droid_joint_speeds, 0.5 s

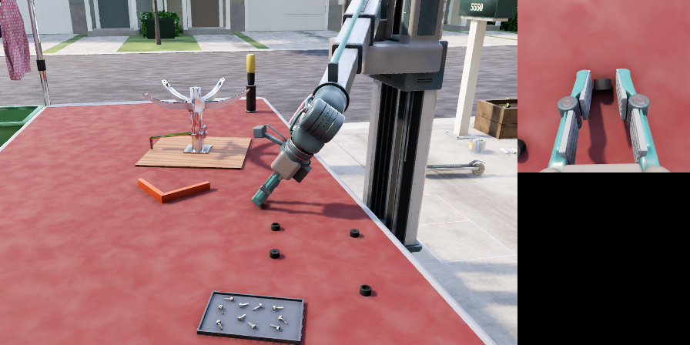R joints -61 77 226 230 -35 -80 -81, 590 712 24, 49 -29 -82, -51 -86 0, 25. Torso joints 694. Base. Camera 786 1658 456, -18 -91 -36, -98 20 0

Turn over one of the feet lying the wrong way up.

[0.29, 0.05, 0.004, 0.004, 1.10, -0.01, -0.52, 0.74, 0.000, 0.000, 0.000, 0.000]
